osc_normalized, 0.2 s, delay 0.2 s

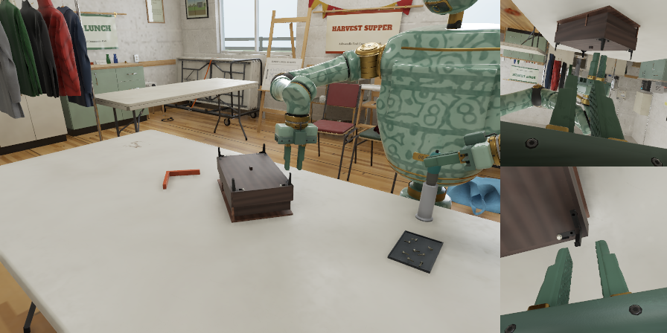R 503 -260 162, 3 -3 -100, -77 63 -4, 26. L 436 81 236, 0 -92 -40, 100 -2 5, 14. Base. Camera 1269 240 515, -70 -61 -36, -65 76 -1

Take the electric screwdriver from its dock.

[-0.160, 0.216, 0.069, 0.002, 0.013, 0.303, -0.06, 0.000, 0.000, 0.000, 0.000, 0.000, 0.000, 0.74, 0.000, 0.000, 0.000]
